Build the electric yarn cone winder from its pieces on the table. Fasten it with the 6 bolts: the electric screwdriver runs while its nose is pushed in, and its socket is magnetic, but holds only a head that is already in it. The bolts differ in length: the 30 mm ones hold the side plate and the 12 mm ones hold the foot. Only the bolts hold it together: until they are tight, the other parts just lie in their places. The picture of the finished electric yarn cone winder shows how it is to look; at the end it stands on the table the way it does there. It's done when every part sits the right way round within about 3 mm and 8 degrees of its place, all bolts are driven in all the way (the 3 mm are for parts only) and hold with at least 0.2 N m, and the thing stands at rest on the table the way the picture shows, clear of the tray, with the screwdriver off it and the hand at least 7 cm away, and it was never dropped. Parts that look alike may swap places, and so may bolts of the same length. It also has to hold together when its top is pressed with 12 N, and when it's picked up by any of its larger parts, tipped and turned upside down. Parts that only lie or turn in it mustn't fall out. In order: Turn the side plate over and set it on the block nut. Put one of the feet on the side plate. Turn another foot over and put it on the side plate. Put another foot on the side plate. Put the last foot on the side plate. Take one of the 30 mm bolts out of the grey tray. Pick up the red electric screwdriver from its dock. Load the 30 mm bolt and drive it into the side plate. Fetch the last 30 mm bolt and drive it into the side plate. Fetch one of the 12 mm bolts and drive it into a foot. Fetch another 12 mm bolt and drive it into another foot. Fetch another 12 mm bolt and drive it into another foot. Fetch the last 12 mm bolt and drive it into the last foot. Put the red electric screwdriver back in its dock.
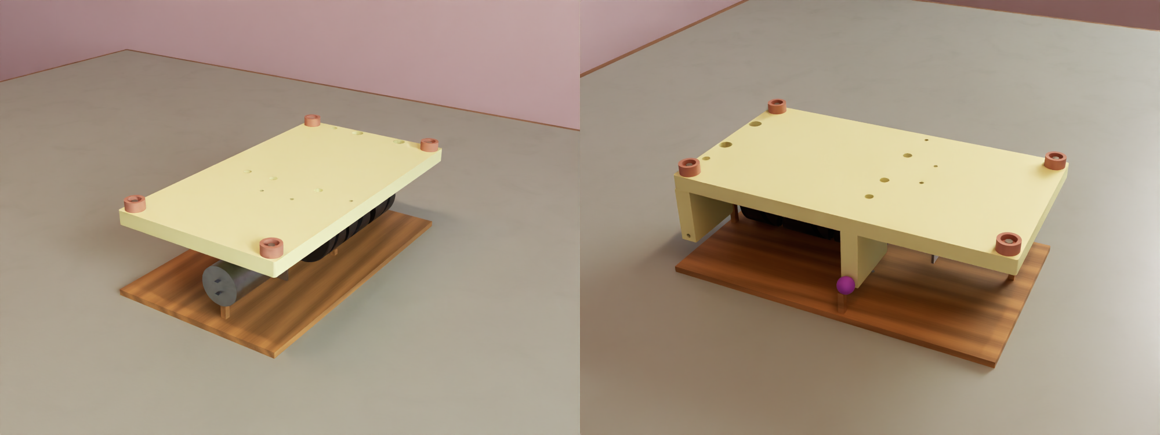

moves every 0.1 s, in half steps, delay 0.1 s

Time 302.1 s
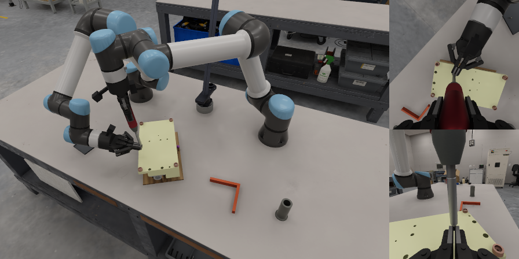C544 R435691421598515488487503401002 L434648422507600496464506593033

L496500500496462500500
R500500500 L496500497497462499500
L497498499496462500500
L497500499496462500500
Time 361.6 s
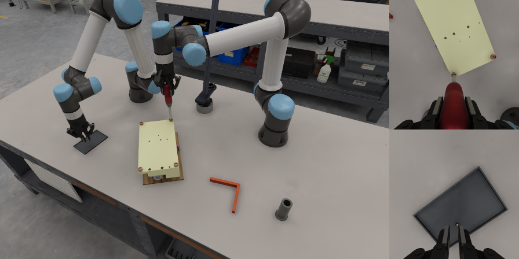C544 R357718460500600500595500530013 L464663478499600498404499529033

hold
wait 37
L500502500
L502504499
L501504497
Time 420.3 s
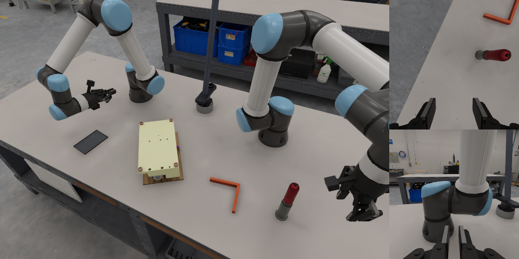C544 R389680509560517578579499439014 L597653327497600500500500600055

L503500496
hold
L500500500
hold
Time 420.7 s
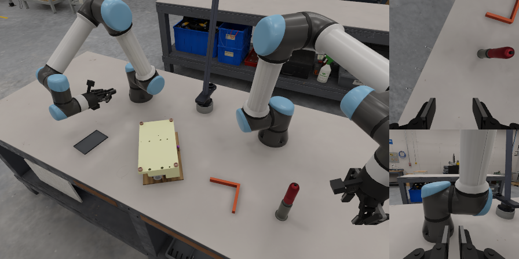C544 R389680509560517578579499439014 L598652325497600500500500600055

hold
hold
hold
hold
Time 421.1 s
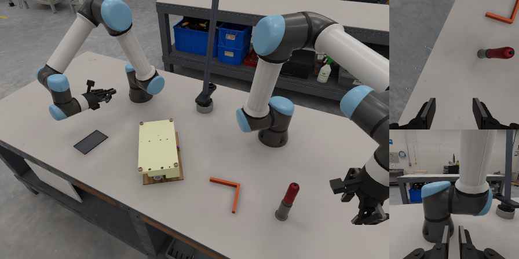C544 R388680509560517578579499439014 L598652325497600500500500600055

hold
hold
hold
hold
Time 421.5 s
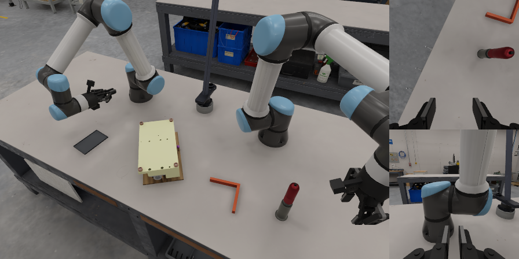C544 R388680509560517578579499439014 L598652325497600500500500600055

done
